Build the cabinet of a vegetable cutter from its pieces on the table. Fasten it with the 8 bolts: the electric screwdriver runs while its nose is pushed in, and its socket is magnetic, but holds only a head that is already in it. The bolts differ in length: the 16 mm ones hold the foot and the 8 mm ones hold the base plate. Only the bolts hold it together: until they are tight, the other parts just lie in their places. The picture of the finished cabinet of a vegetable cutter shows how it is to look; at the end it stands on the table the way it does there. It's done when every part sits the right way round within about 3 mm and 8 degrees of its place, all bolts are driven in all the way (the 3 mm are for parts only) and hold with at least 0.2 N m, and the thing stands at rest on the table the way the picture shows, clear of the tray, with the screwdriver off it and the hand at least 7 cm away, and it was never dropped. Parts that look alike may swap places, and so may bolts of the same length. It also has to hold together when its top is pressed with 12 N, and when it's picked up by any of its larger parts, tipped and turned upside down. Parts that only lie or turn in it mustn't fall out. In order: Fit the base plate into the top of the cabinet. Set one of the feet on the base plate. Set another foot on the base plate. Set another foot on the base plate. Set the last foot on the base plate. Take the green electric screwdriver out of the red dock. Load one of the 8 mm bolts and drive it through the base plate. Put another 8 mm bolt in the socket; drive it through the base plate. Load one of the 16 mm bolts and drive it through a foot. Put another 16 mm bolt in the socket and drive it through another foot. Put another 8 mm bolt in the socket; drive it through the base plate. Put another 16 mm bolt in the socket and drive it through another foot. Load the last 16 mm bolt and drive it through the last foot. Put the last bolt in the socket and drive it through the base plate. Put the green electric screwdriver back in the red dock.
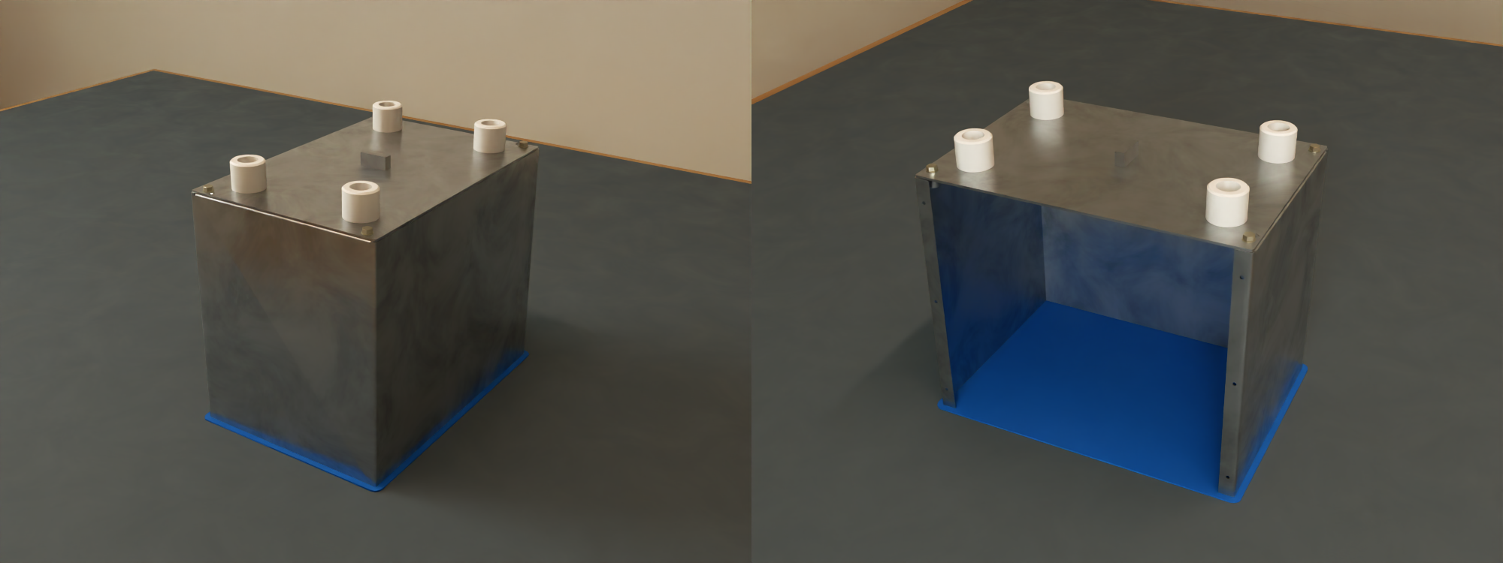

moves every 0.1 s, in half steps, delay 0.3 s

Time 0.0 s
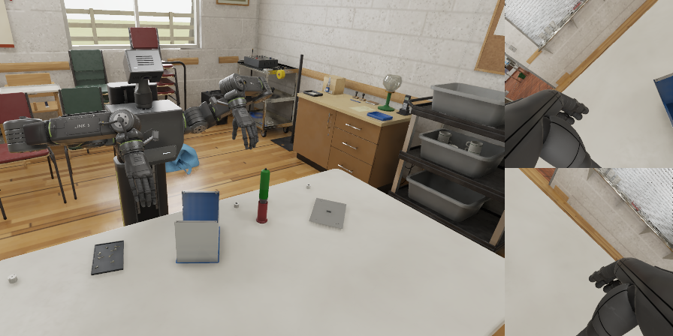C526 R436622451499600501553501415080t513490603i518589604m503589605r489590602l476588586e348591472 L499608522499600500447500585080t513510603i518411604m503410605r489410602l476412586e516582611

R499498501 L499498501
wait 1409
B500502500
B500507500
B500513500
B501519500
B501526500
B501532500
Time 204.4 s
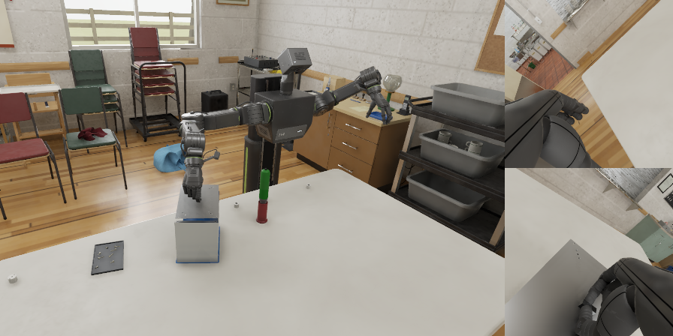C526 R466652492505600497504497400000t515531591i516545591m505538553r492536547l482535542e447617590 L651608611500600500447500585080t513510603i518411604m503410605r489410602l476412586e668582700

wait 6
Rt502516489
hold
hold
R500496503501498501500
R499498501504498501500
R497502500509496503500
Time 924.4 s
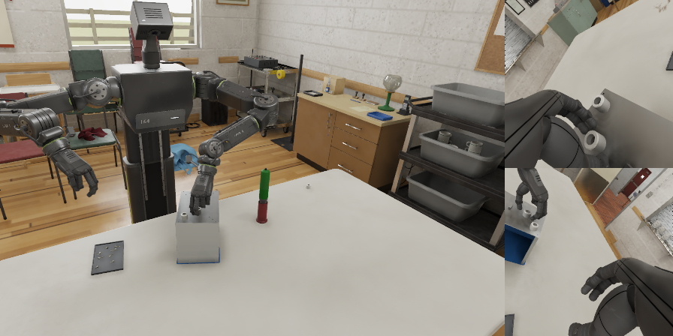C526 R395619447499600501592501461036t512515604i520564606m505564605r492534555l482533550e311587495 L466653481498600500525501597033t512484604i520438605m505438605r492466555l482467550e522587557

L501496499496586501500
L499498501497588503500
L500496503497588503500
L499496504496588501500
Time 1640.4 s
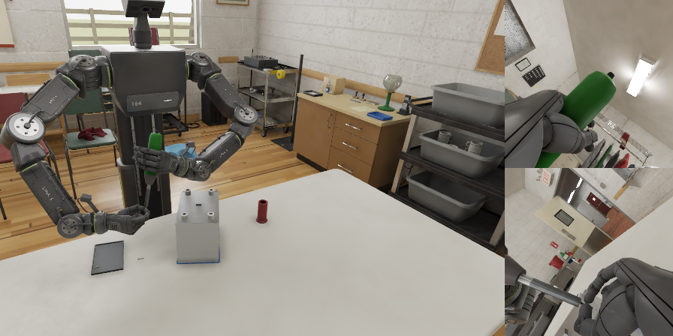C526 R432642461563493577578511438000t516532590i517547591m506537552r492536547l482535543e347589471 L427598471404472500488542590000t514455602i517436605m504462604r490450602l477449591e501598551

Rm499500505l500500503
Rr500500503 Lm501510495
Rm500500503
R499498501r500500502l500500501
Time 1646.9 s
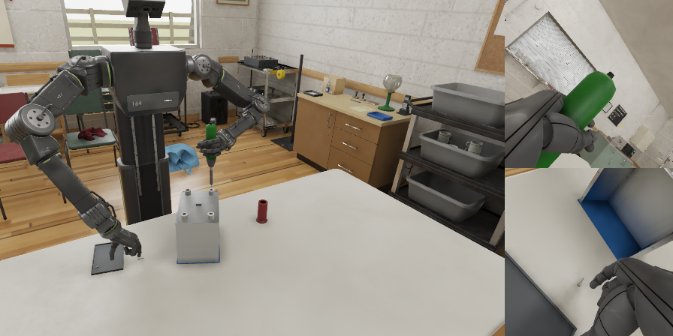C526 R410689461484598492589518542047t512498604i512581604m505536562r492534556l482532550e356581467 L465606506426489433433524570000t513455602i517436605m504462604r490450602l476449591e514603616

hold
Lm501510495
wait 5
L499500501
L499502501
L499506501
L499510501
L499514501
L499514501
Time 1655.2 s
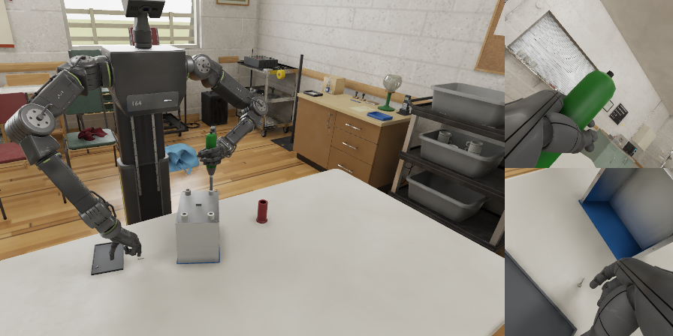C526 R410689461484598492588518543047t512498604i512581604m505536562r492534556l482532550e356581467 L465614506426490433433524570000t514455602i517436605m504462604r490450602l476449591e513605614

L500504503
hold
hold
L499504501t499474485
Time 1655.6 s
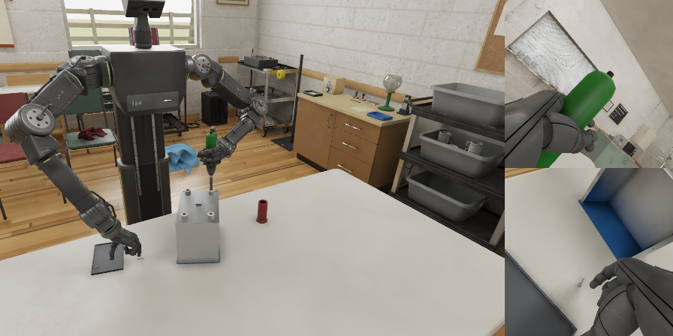C526 R410689461484598492588518543047t512498604i512581604m505536562r492534556l482532550e356581467 L465614506426490433433525570000t514455602i517436605m504462604r490450602l476449591e513605614

hold
Ll501501499
L500504503
hold
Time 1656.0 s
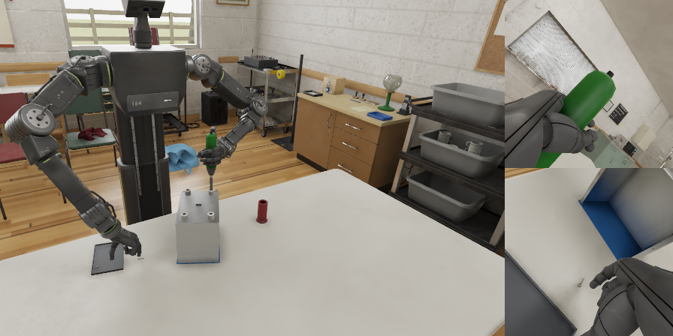C526 R410689461484598492588518543047t512498604i512581604m505536562r492534556l482532550e356581467 L465614506426490433433525570000t514455602i517436605m504462604r490450602l476449591e513605614

L500506503m501511494
Ll500499500
hold
hold
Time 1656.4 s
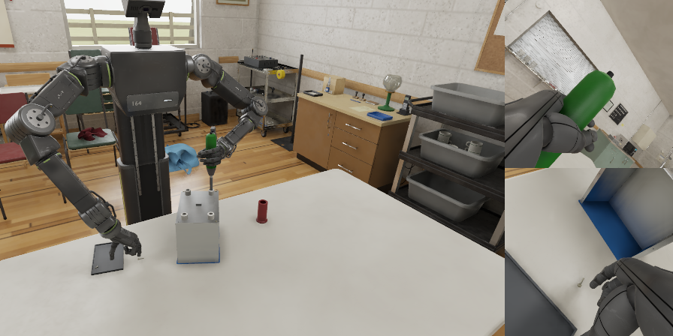C526 R410689461484598492588518543047t512498604i512581604m505536562r492534556l482532550e356581467 L465614506426490433433525570000t514455602i517436605m504462604r490450602l477450590e513605614

hold
hold
hold
hold
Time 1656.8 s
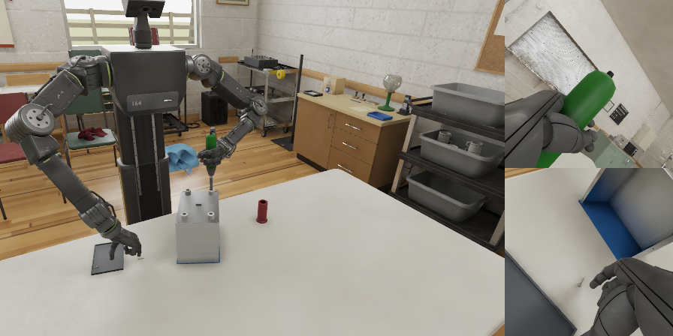C526 R410689461484598492588518543047t512498604i512581604m505536562r492534556l482532550e356581467 L465614506426490433433524570000t513455602i517436605m504462604r490450602l477449590e512605614

hold
hold
hold
hold
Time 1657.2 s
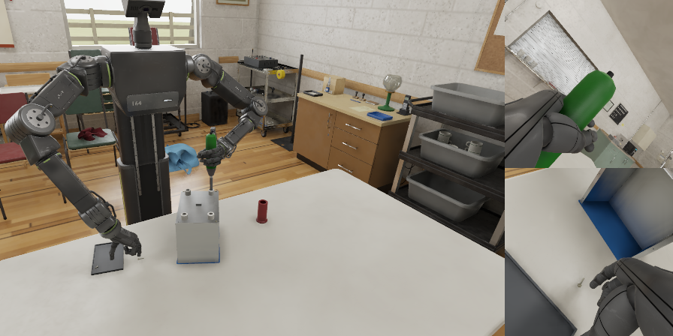C526 R410689462484598492588518543047t512498604i512581604m505536562r492534556l482532550e356581467 L465614506426490433433524570000t513455602i517436605m504462604r490450602l477448590e513605614

hold
hold
hold
hold
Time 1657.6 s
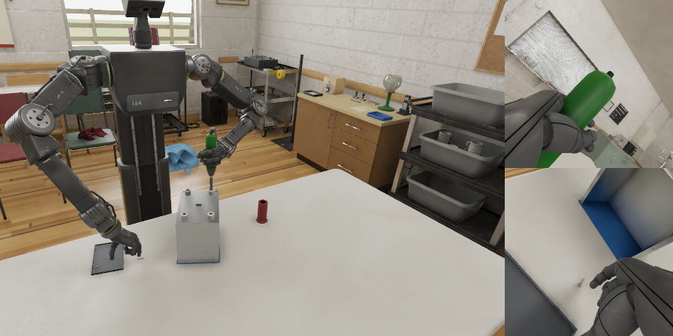C526 R410689461484598492588518543047t512498604i512581604m505536562r492534556l482532550e356581467 L465614506426490433433524570000t513455602i517436605m504462604r490450602l477448590e513605614

hold
hold
hold
hold
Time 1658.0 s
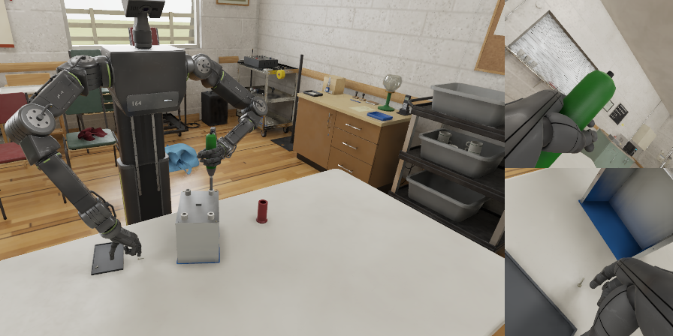C526 R410689461484598492588518543047t512498604i512581604m505536562r492534556l482532550e356581467 L465614506426490433433524570000t513455602i517436605m504462604r490450602l477448590e513605614

hold
hold
hold
hold
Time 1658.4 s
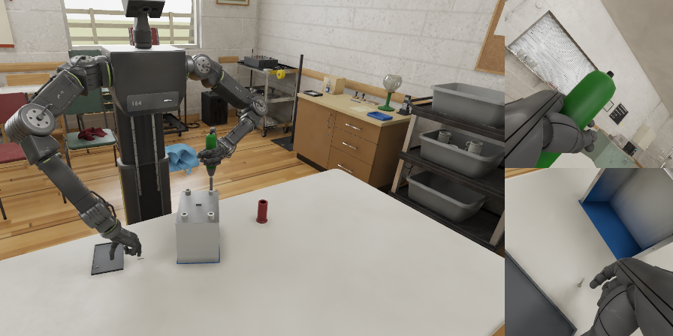C526 R410689461484598492588518543047t512498604i512581604m505536562r492534556l482532550e356581467 L465614506426490433433524570000t513455602i517436605m504462604r490450602l477448590e513605614

hold
hold
hold
hold
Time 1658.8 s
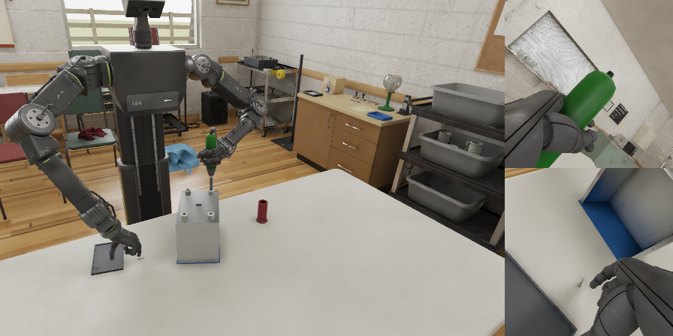C526 R410689461484598492588518543047t512498604i512581604m505536562r492534556l482532550e356581467 L465614506426490433433524570000t513455602i517436605m504462604r490450602l477448590e513605614

hold
hold
hold
hold
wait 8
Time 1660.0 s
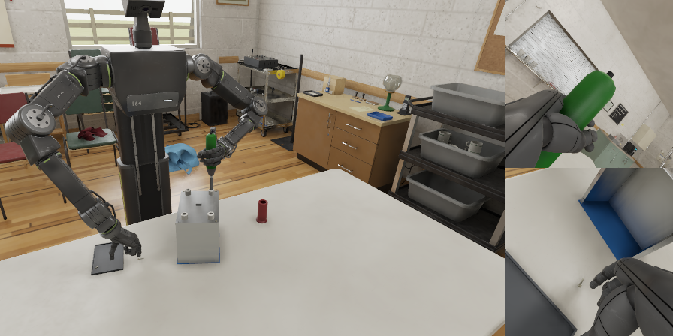C526 R410689461484598492588518543047t512498604i512581604m505536562r492534556l482532550e356581467 L465614506426490433433524570000t513455602i517436605m504462604r490450602l477448590e513605614

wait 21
Ll499500500
hold
hold
hold
Ll501500500
hold
hold
hold
hold
hold
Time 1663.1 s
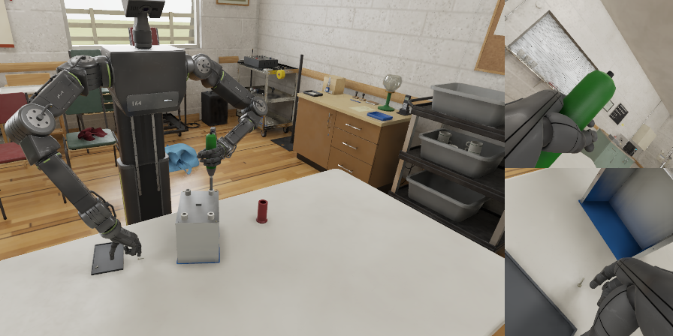C526 R410689461484598492588518543047t512498604i512581604m505536562r492534556l482532550e356581467 L465614506426490433433524570000t513455602i517436605m504462604r490450602l476448591e513605614

hold
hold
hold
hold
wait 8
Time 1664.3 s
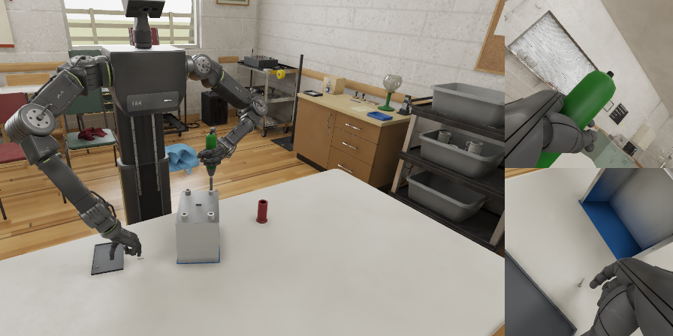C526 R410689461484598492588518543047t512498604i512581604m505536562r492534556l482532550e356581467 L465614506426490433433524570000t513455602i517436605m504462604r490450602l477448591e513605614

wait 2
R500502500 L500500503
R500508500 L500496503
R499516501 L500490503
R499524501 L500482503
R497524503 L499466504
R499520504 L499450504
R496512507 L497446506
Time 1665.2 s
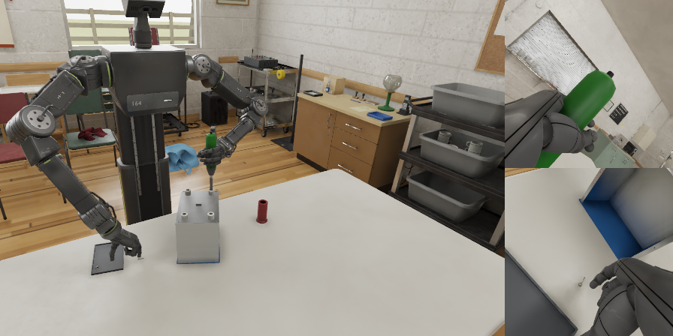C526 R410690461484598492588518543047t512498604i512581604m505536562r492534556l482532550e357583467 L465614506426490433433524570000t513455602i517436605m504462604r490450602l476448591e513605614

R493506510 L497456506
R492502511 L497470503
R492500514 L499484501
R492500514
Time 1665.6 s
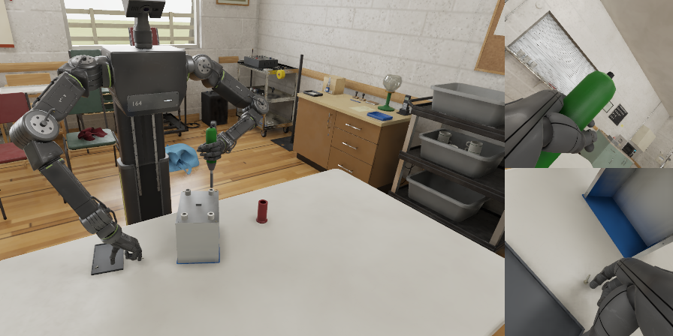C526 R410694462484598492588518543047t512498604i512581604m505536562r492534556l482532550e357586468 L465608506426489433433524570000t513455602i517436605m504462604r490450602l476448591e513603616

R490498516
R492496517
R494496517
R496498518
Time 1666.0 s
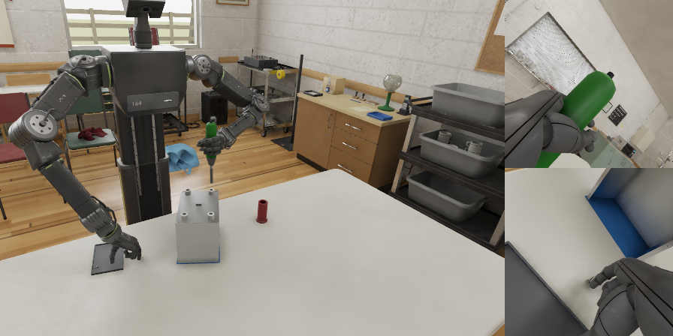C526 R409694463484598492588518543047t512498604i512581604m505536562r492534556l482532550e357586468 L465604506426489433433524570000t513455602i517436605m504462604r490450602l476448591e514602616

R497498520
R500498520
R502498518
R503500517 Lt500475486
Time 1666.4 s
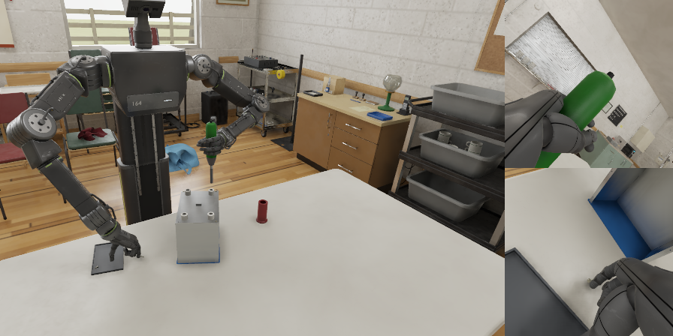C526 R408694466484598492588518543047t512498604i512581604m505536562r492534556l482532550e356584468 L465604507426489433433524570000t513455602i517436605m504462604r490450602l476448591e514602616

R506500514
R506500514
R507498515 Lm501511494
R507492513
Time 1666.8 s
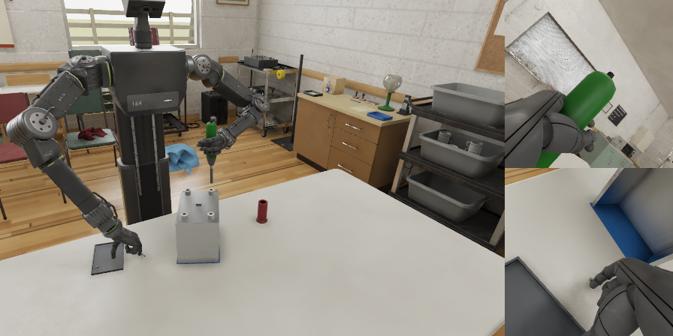C526 R408694469484598492588518543047t512498604i512581604m505536562r492534556l482532550e357583468 L465604506426489433433524570000t513455602i517436605m504462604r490450602l476448591e514602616

R506484508
R501476504
R499468501 Ll501501500
R499466501
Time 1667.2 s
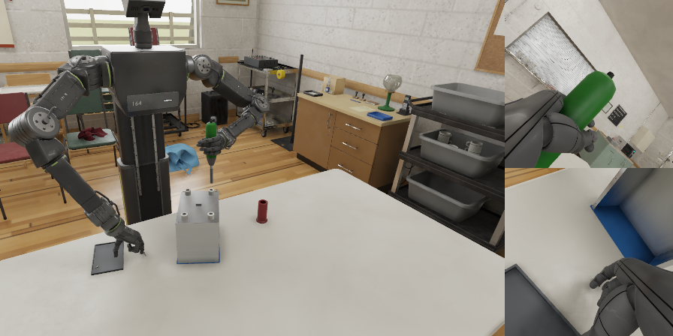C526 R409694471484598492588518543047t512498604i512581604m505536562r492534556l482532550e359583467 L465604506426489433433524570000t513455602i517436605m504462604r490450602l476448591e514602616

R499470501
R499480501 Lt500474485
R499488501
hold
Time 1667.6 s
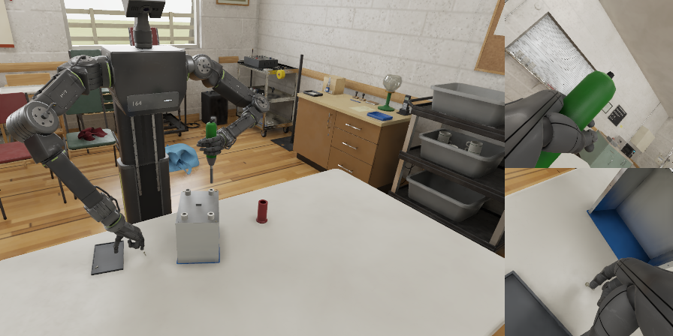C526 R410690471484598492588518543047t512498604i512581604m505536562r492534556l482532550e359578466 L465604507426489433433524570000t513455602i517436605m504462604r490450602l477448591e514602616

hold
Lt500475486
hold
hold
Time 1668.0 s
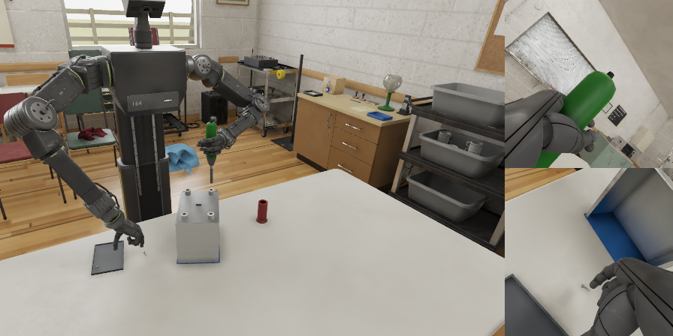C526 R410687471484598492588518543047t512498604i512581604m505536562r492534556l482532550e359576465 L465604506426489433433524570000t513455602i517436605m504462604r490450602l477448591e514602616

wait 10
Lt500474485
hold
Lm501511495
hold
Lt500475486
Lm501512494l499500500
Lm501512493
hold
hold
Lm501511494l501501500
Lt500474485m501511495
hold
Lm501511494
Lm501512493
Lt500475486
Lm501511494
hold
Lm501510495
Lt500474485
Lm501511494
hold
Lt500475486
Ll501501500
Lm501511495
hold
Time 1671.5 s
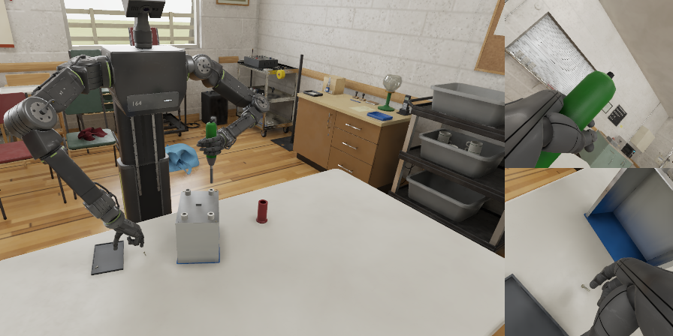C526 R410687471484598492588518543047t512498604i512581604m505536562r492534556l482532550e359576465 L465604507426489433433524570000t513455602i517436605m504462604r490450602l476448591e514602616

hold
hold
Lm501512493
hold
hold
Lm501511494
Lt500474485m501510495
hold
Lm501511494
Lt500475486m502512494
hold
Lm501511494
Lm502512493
hold
Lm501511494
hold
hold
Lt500474485m501510495
hold
hold
Lt500475486
Lm501511494
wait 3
Lm501510495
hold
Ll500501500
Lm501511494
hold
hold
Lm501510495
hold
hold
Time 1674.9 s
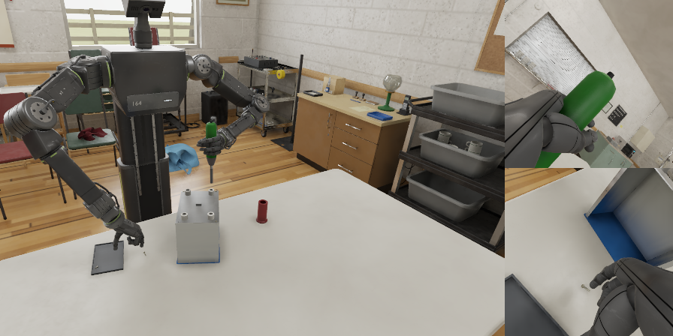C526 R410687471484598492588518543047t512498604i512581604m505536562r492534556l482532550e359576465 L465604507426489433433524570000t513455602i517436605m503462604r490450602l476448591e514602616

Lm501511494
hold
hold
Lm501510495
Lt500474485
hold
hold
Lt500475486m501511495
hold
Lm501511494
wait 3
Lm501510495
hold
R500496503
R503494503503500500500t500500499i500499498 Lm501511494
R513494504510496498500t500504495i500493491
R524498504520492497500t500511488i500488487
R542510505530486495500t500511488i500489489 Lt500474485m501510495l501501500
R555524507538484495500t501511492i501490495
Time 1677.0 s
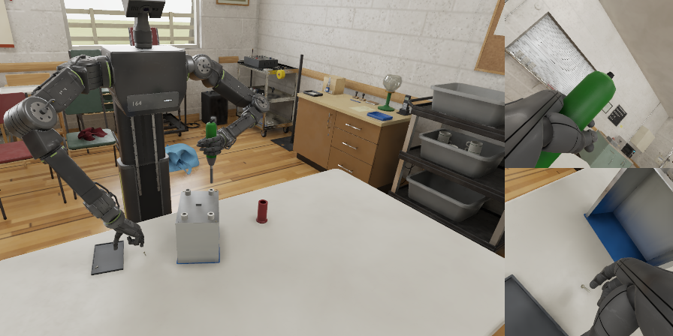C526 R410686471484598492588518543047t513498604i512580604m505536562r492534556l482532550e359576465 L465604507426489433433524570000t513455602i517436605m503462604r490450602l476448591e514602616

R555536509538484495500t501509496i501490499
R545540511532486495500t501510499i501488500 Lt500475486m501511495
R528532508521492496500t501511499i501488500 Lm501512494
R514520506t501508500i501495500 Lm501511494
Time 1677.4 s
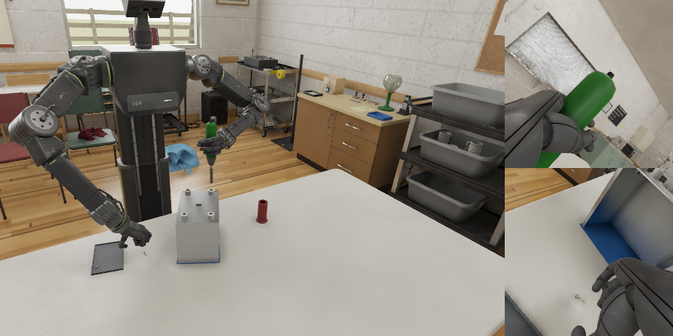C526 R416688472485599505585510551028t513510592i513566592m505536562r492534556l482532550e359584468 L465604507426489433433524570000t513455602i517436605m503462604r490450602l477448591e514602616

R503510503i501496500
Rt500505500i500498500
Rt500498499i501494498m500500499r500500499 Lm501510495
Rt500507496i502488494m500500498r500500498l500501498
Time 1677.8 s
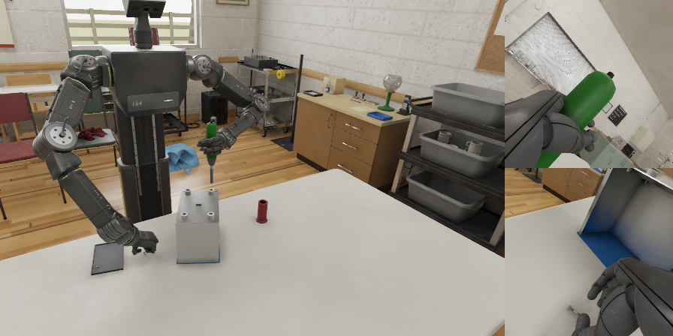C526 R422693474486597520582500557010t514523591i515553592m505536562r492534556l482532550e367596473 L465604506426489433433524570000t513455602i517436605m504462605r490450602l477448591e514602616

Rt502515492i504483489m500500497r500500497l500500498
Ri503487492m500500497 Lm501511494
R499498501t500497502i498510505m500500502r500500502l500500502 Lm502513493
Rm500500502r500500502l500500502 Lt500474485m501512494
